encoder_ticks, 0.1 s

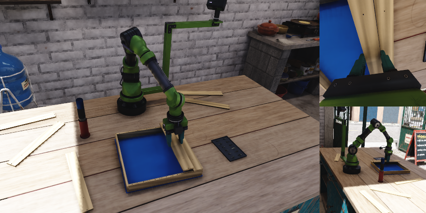R joints 20 33 35 104 -34 57 13, 419 69 70, 1 7 -100, 9 99 7, 44. Camera 1088 -319 751, -76 35 -55, 39 92 5
2277,2422,2447,3229,1663,2693,2197,44

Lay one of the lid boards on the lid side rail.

2279,2429,2447,3229,1665,2687,2194,34
